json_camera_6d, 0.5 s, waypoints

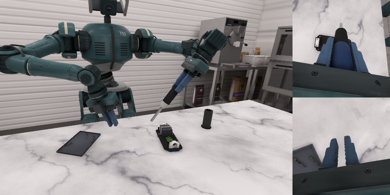R -133 101 663, 29 85 43, 93 -15 -34, 14. L 116 -37 619, -60 77 21, -12 -34 93, 31. Base. Camera 373, 4 -95 -31
{"right": {"position": [-0.133, 0.101, 0.663], "rotation": [0.223, -0.500, 0.837, 0.930, -0.149, -0.337], "gripper": 0.014}, "left": {"position": [0.116, -0.037, 0.619], "rotation": [-0.794, -0.531, -0.295, -0.116, -0.344, 0.932], "gripper": 0.031}, "base": [0.000, 0.000, 0.000]}

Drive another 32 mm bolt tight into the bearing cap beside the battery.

{"right": {"position": [-0.233, 0.114, 0.663], "rotation": [-0.176, -0.317, 0.932, 0.984, -0.046, 0.170], "gripper": 0.014}, "left": {"position": [0.123, -0.033, 0.617], "rotation": [-0.748, -0.592, -0.299, -0.106, -0.339, 0.935], "gripper": 0.001}, "base": [0.000, 0.000, 0.000]}
